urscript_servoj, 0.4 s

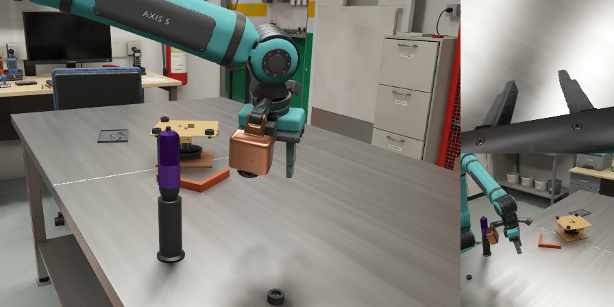R joints 16 2 106 14 64 119, 686 -131 121, 20 17 -97, 64 -77 0, 56. Base. Camera 198 -794 398, 49 82 -29, 86 -51 2
servoj([0.2808, 0.0391, 1.8575, 0.2426, 1.1106, 2.0719])
rq_move(124)
set_base([0.000, 0.000, 0.0000])

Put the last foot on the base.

servoj([0.4442, 0.0168, 1.8902, 0.1454, 1.1812, 1.9492])
set_base([0.000, 0.000, -0.0001])
